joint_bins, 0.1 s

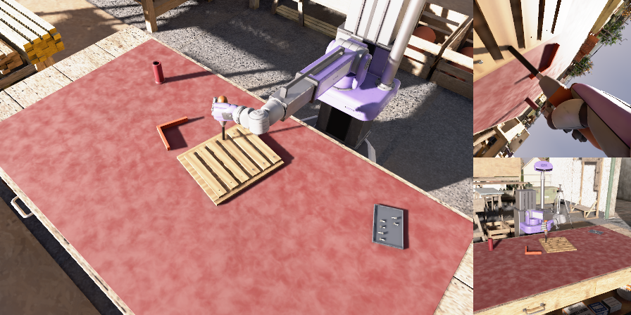R joints 0 98 162 -76 -95 -13, 642 -214 158, -64 -76 -14, 77 -60 -22, 0, tips 36 65 102, 19 32 74, 5 29 74, -8 26 69, -20 27 69. Torso joints 400. Base. Camera 1391 502 1092, -48 -41 -77, -64 77 0

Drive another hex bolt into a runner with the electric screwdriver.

128 128 128 128 128 128 0 128 128 128 128 128 128 128 128 128 128 128 128 128 128 128 128 128 128 128
